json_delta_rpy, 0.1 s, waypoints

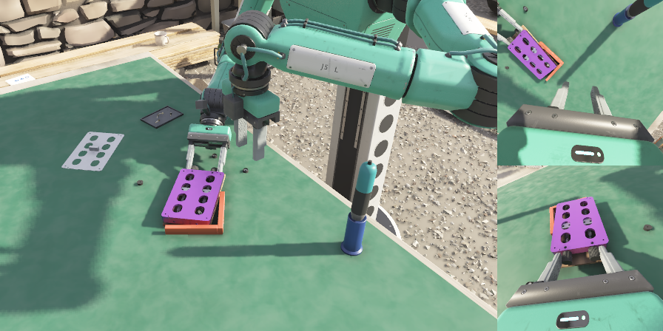R 501 8 784, 59 64 -50, 73 -68 0, 73. L 561 301 1041, -1 -1 -100, 0 100 -1, 44. Base. Camera 975 887 1527, -46 -66 -59, -82 57 0

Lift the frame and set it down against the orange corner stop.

{"right": {"position": {"x": -2.6, "y": -4.5, "z": 9.0}, "rotation": {"roll": -1.6, "pitch": 1.2, "yaw": 0.0}, "grip": 0.57}, "left": {"position": {"x": 0.1, "y": 0.2, "z": 0.0}, "rotation": {"roll": -0.2, "pitch": 0.4, "yaw": 0.4}}, "base": {"forward": 0.1, "left": 0.1, "turn_left": 0.0}}
